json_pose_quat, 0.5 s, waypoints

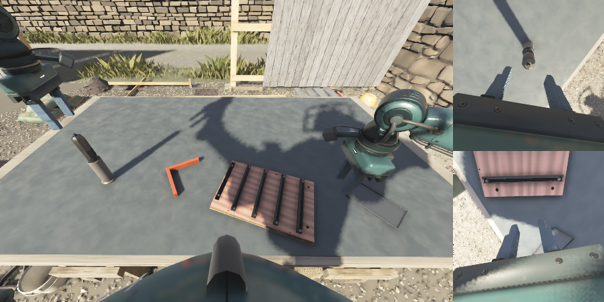R 383 -307 152, 0 0 -100, 99 -15 0, 34. L 505 443 267, 0 -1 -100, -98 -19 0, 58. Base. Head 0 43. Camera 112 0 513, 73 0 -68, 0 -100 0
{"right": {"position": [0.383, -0.307, 0.152], "rotation": [0.000, 0.757, 0.653, 0.001], "gripper": 0.034}, "left": {"position": [0.505, 0.443, 0.267], "rotation": [0.004, 0.770, -0.637, 0.003], "gripper": 0.058}, "base": [0.000, 0.000, 0.000], "head": [0.002, 0.749]}

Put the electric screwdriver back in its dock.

{"done": true}
